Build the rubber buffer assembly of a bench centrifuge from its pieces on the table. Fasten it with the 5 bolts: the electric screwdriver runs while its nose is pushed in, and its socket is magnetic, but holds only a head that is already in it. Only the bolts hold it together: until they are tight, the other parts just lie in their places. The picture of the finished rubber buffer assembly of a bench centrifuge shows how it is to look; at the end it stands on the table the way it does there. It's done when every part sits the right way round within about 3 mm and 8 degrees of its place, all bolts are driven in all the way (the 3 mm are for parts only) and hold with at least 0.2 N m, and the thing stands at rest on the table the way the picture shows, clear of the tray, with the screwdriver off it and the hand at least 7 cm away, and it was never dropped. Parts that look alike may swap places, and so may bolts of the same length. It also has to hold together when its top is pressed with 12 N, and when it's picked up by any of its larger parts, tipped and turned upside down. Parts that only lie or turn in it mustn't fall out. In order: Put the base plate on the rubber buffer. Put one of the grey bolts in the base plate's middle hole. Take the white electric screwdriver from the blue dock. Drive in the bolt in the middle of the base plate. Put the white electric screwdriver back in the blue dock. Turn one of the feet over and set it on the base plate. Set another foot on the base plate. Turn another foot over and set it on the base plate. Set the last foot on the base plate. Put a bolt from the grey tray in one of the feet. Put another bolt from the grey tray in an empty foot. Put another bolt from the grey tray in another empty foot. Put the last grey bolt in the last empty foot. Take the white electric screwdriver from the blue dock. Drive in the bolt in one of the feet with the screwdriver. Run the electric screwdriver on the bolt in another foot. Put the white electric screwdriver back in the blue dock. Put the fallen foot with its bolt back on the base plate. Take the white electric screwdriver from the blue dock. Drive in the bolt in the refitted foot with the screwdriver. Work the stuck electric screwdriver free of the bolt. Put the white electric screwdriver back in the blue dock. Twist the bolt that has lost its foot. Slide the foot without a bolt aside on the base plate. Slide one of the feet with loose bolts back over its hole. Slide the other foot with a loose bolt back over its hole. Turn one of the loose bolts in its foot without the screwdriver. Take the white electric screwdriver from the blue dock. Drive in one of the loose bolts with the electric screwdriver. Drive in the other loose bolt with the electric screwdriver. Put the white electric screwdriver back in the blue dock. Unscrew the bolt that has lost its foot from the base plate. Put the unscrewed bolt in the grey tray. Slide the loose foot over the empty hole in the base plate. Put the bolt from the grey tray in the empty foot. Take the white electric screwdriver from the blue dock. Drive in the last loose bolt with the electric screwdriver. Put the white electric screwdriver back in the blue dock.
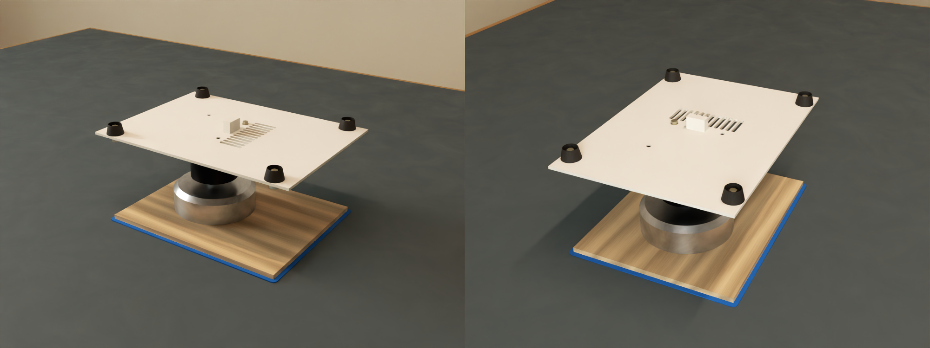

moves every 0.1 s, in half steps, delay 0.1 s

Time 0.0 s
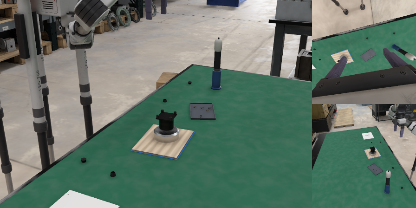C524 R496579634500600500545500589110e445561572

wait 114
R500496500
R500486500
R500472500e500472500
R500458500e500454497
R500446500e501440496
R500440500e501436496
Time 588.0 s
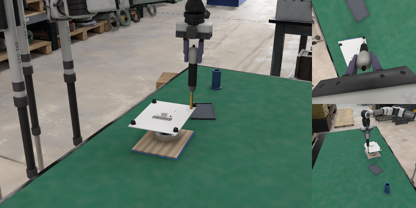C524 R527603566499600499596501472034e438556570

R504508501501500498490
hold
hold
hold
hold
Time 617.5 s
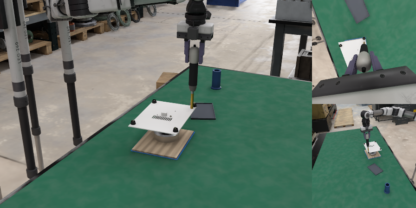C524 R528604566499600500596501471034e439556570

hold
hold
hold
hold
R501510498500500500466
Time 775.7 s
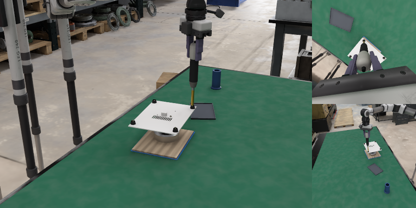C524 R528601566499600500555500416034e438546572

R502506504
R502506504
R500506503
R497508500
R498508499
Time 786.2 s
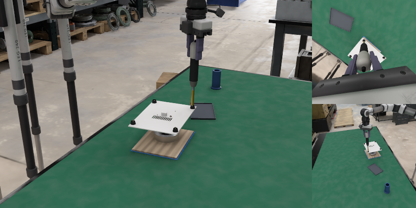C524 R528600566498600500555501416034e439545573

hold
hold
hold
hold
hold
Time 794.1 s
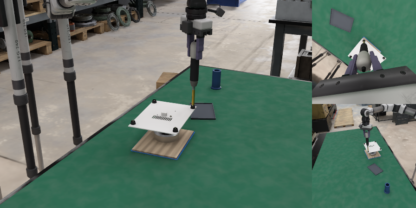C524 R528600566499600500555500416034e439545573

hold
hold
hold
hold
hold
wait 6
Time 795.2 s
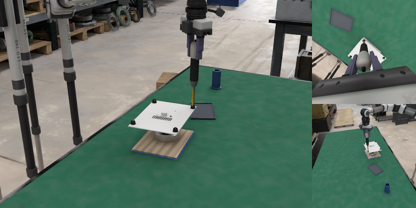C524 R528600566499600500555500416034e439545573

hold
hold
hold
hold
hold
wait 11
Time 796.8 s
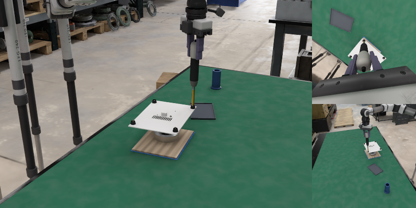C524 R528600566499600500555500416034e439545573

hold
hold
hold
hold
hold
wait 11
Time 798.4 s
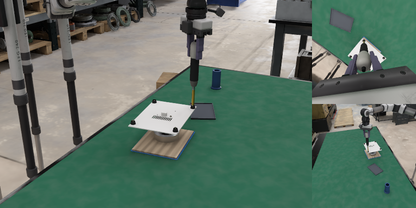C524 R528600566499600500555500416034e439545573

hold
hold
hold
hold
hold
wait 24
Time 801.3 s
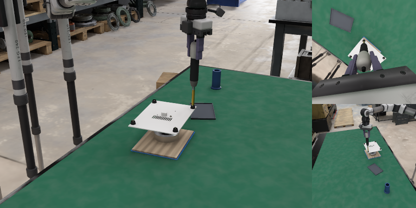C524 R528600566499600500555500416034e439545573

hold
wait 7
R500502500
R498504499
hold
R500506500
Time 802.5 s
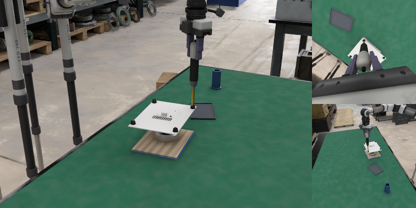C524 R528600566499600500555500416034e438545572

R500508503
R500510503
R500508503
hold
hold
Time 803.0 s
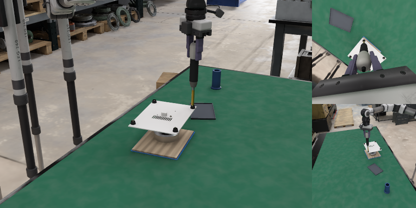C524 R528600566499600499555500416034e438546572

hold
hold
hold
hold
hold
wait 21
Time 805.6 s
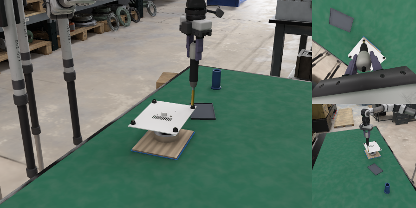C524 R528600566499600499555500416034e438546572

hold
hold
hold
hold
hold
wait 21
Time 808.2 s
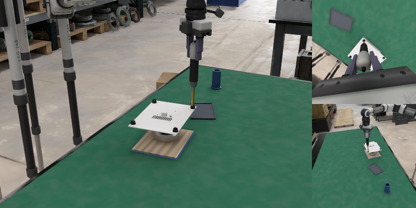C524 R528600566499600499555500416034e438546572

hold
hold
hold
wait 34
R500504500
R500502497
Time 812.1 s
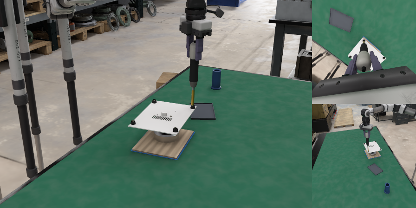C524 R528600566499600499555500416034e438546572

R500498497
R500498497
hold
R500498500
R500496500
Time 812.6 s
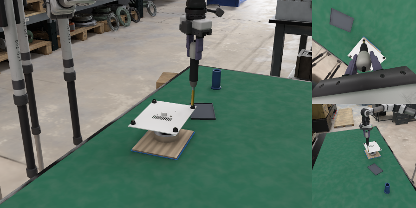C524 R528600566499600500555500416034e438546572

R500494500
R500492500
R500490500
R497490498
R494492495
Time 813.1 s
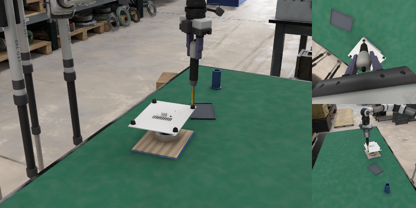C524 R528599566499600500555500416034e438545572

R489494492
R486498492
R489498494
hold
hold
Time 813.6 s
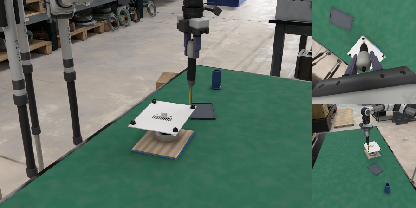C524 R526598564500600500555500416034e435545571

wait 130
R502498501
R506500505
R510502507
R510504507
R506502505
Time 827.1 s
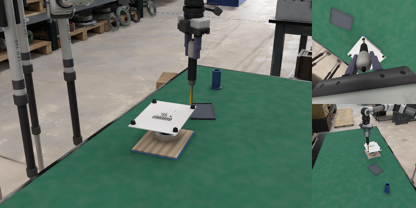C524 R527599565499600500555500416034e437545572

hold
hold
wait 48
R500500503
hold
hold
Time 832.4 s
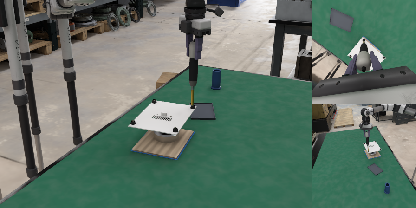C524 R528600566500600500555500416034e437545572

R500500500
hold
R502502501
hold
R500498500
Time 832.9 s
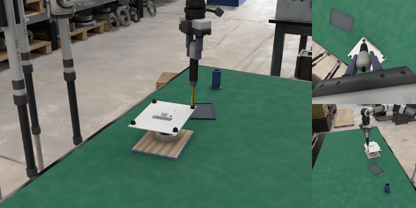C524 R528600566500600500555500416034e438545572

hold
hold
hold
hold
hold
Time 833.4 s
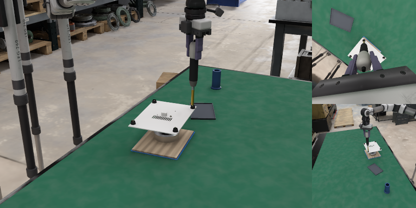C524 R528600566500600500555500416034e438545572

hold
hold
hold
hold
hold
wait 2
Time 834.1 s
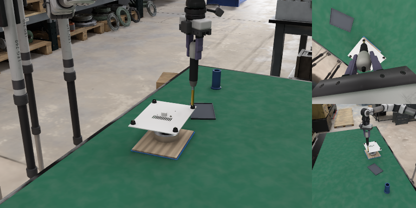C524 R528600566500600500555500416034e438545572

hold
hold
hold
hold
hold
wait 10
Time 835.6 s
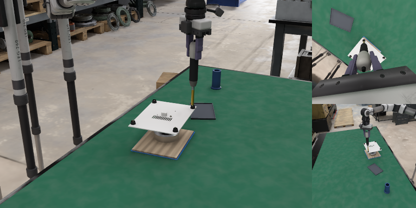C524 R528600566500600500555500416034e438545572

hold
hold
hold
hold
hold
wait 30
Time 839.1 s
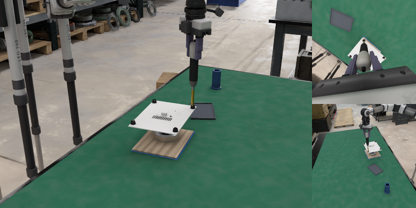C524 R528600566500600500555500416034e438545572

hold
hold
hold
hold
hold
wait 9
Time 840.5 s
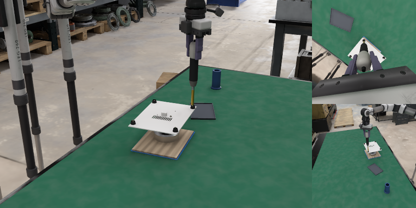C524 R528600566500600500555500416034e438545572

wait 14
R502498501
R503500502
hold
hold
hold
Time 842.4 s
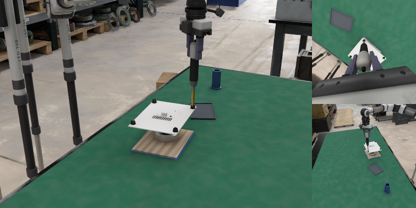C524 R528600566499600500555500416034e438545572

R502500501
hold
hold
R500500500
hold
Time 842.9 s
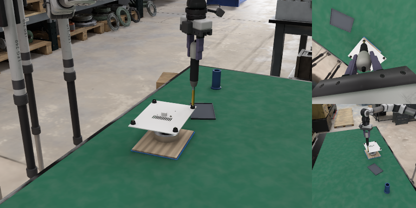C524 R528600566499600500555500416034e438546572

hold
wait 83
R498498499
R498500499
hold
R500500500
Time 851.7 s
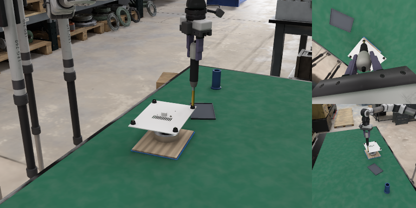C524 R528600566500600500555500416034e438546572

R501502498
R501504498
R500506500
R500508500
hold
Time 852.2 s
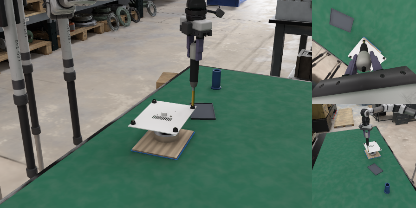C524 R528601566499600500555500416034e438546572

hold
R498506499
R500506497
hold
hold
R503506500
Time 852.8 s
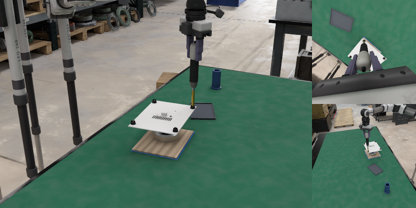C524 R528601566500600501555501416034e438546572

R503506502
hold
R499506502
hold
R496508499
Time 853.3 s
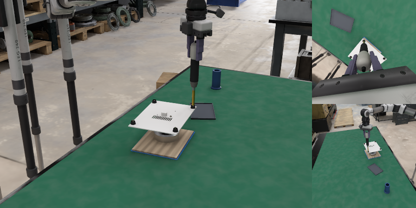C524 R528601566500600500555500416034e438546572

hold
R497508498
R499506494
R502508494
hold
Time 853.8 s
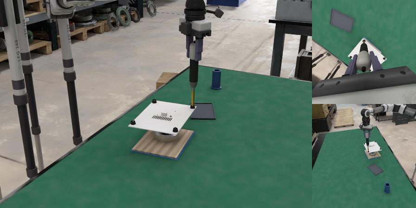C524 R528601566500600501555501416034e438546572

hold
R500508500
hold
R498510499
hold
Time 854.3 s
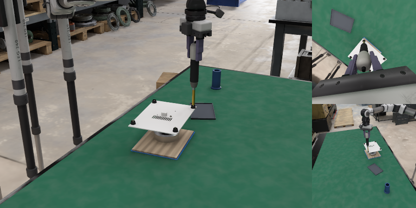C524 R528601566500600500555500416034e438546572

R500510500
hold
hold
hold
hold
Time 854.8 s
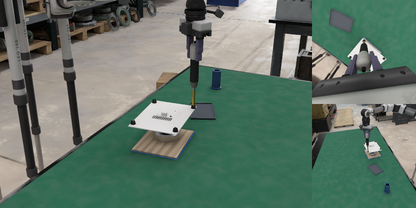C524 R528601566500600500555500416034e438546572

R499508502
hold
hold
hold
hold
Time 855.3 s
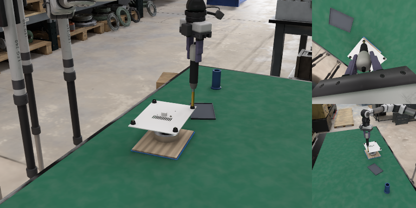C524 R528602566499600500555500416034e438546572

R501508498
hold
hold
R500508500
hold
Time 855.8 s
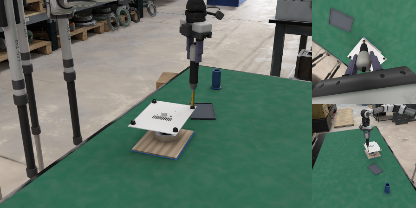C524 R528602566499600500555501416034e438547572

hold
hold
R500508500
hold
R500508500
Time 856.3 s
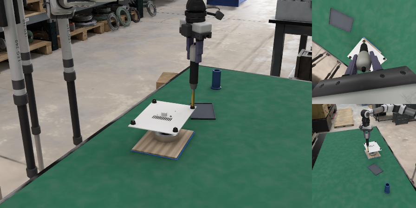C524 R528602566500600500555500416034e438547572

hold
R500510500
hold
hold
hold
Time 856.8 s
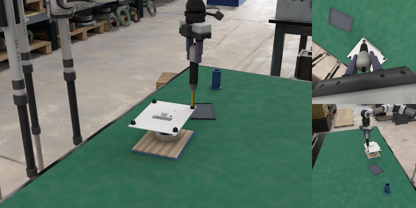C524 R528603566500600500555500416034e438547572

hold
hold
hold
hold
hold
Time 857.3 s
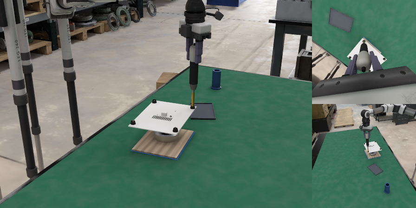C524 R528603566500600500555500416034e437547572

hold
hold
hold
hold
hold
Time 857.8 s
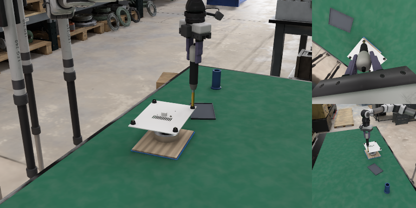C524 R528603566500600500555500416034e437547572

hold
hold
hold
hold
hold
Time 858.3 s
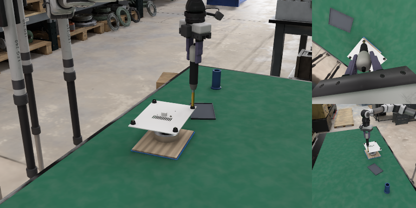C524 R528603566500600500555500416034e437547572

hold
hold
hold
hold
hold
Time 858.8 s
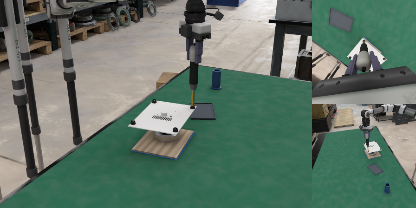C524 R528603566500600500555500416034e437547572

hold
hold
hold
hold
hold
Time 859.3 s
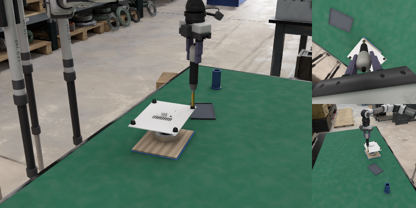C524 R528603566500600500555500416034e437547572

hold
hold
hold
hold
hold
